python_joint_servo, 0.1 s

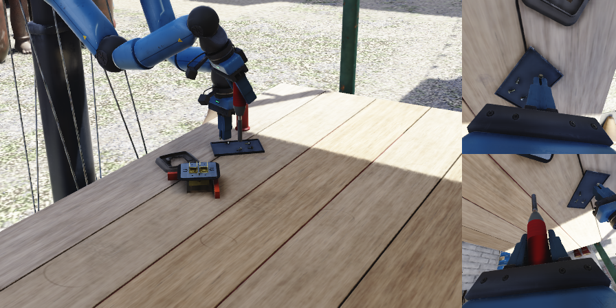R joints 2 42 76 26 -101 -53, 703 -146 237, 25 42 -87, -86 51 -1, 38. L joints -24 24 76 0 -100 95, 536 11 44, -1 0 -100, -95 32 1, 3. Torso joints 660. Base. Camera 1513 -1474 740, -50 77 -39, 84 53 -2
right.servo_j([0.043, 0.728, 1.325, 0.459, -1.768, -0.927])
right.gripper.move(0.038)
left.servo_j([-0.423, 0.416, 1.334, 0.000, -1.750, 1.664])
left.gripper.move(0.003)
torso.move(0.660)
base.move(0.000, 0.000, 0.000)

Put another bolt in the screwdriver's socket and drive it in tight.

right.servo_j([0.043, 0.728, 1.328, 0.459, -1.771, -0.926])
right.gripper.move(0.028)
left.servo_j([-0.423, 0.416, 1.335, 0.005, -1.748, 1.669])
left.gripper.move(0.000)
